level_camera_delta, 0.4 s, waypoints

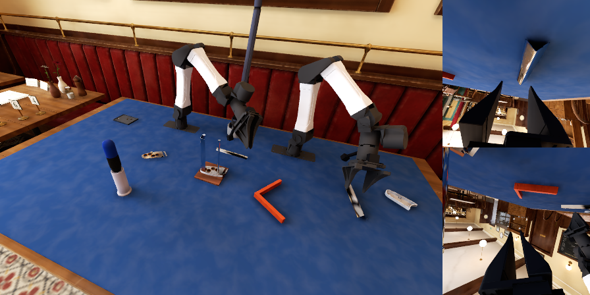R 118 424 611, 32 32 -89, 83 35 43, 15. L 496 509 495, -20 74 -64, 96 1 -28, 51. Camera 560, 2 58 81, 100 -4 0

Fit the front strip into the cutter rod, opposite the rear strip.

R500500500 L514520506500491499500
